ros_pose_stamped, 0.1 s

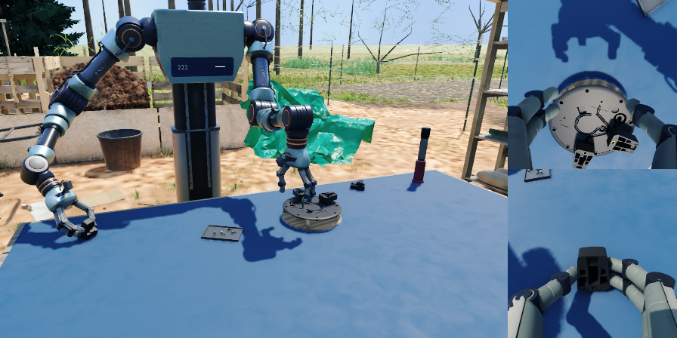R 395 -429 790, 50 56 -66, 74 -67 0, 32, tips 0 -24 145, 12 24 146, -12 26 146. L 544 182 877, -1 0 -100, -92 -40 1, 83, tips 0 51 145, 12 -49 147, -12 -49 146. Base. Camera 1447 -263 1289, -90 31 -32, 33 94 0
right_pose: {position: {x: 0.3949, y: -0.4295, z: 0.7900}, orientation: {x: -0.833, y: -0.372, z: -0.374, w: 0.167}}
right_gripper: {position: 0.0319}
right_thumb: {thumb_x: 0.0000, thumb_y: -0.0239, thumb_z: 0.1448}
right_index: {index_x: 0.0115, index_y: 0.0240, index_z: 0.1460}
right_middle: {middle_x: -0.0115, middle_y: 0.0262, middle_z: 0.1463}
left_pose: {position: {x: 0.5439, y: 0.1815, z: 0.8766}, orientation: {x: 0.835, y: -0.550, z: -0.003, w: 0.001}}
left_gripper: {position: 0.0833}
left_thumb: {thumb_x: 0.0000, thumb_y: 0.0510, thumb_z: 0.1453}
left_index: {index_x: 0.0115, index_y: -0.0494, index_z: 0.1465}
left_middle: {middle_x: -0.0115, middle_y: -0.0494, middle_z: 0.1465}
base: {forward: 0.0000, left: 0.0000, turn_left: 0.000}

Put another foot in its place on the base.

right_pose: {position: {x: 0.3949, y: -0.4297, z: 0.7928}, orientation: {x: -0.833, y: -0.371, z: -0.374, w: 0.166}}
right_gripper: {position: 0.0175}
right_thumb: {thumb_x: 0.0000, thumb_y: -0.0009, thumb_z: 0.1357}
right_index: {index_x: 0.0115, index_y: 0.0055, index_z: 0.1402}
right_middle: {middle_x: -0.0115, middle_y: 0.0045, middle_z: 0.1396}
left_pose: {position: {x: 0.5439, y: 0.1815, z: 0.8766}, orientation: {x: 0.835, y: -0.550, z: -0.002, w: 0.001}}
left_gripper: {position: 0.0834}
left_thumb: {thumb_x: 0.0000, thumb_y: 0.0514, thumb_z: 0.1452}
left_index: {index_x: 0.0115, index_y: -0.0497, index_z: 0.1464}
left_middle: {middle_x: -0.0115, middle_y: -0.0498, middle_z: 0.1465}
base: {forward: 0.0000, left: 0.0002, turn_left: 0.000}
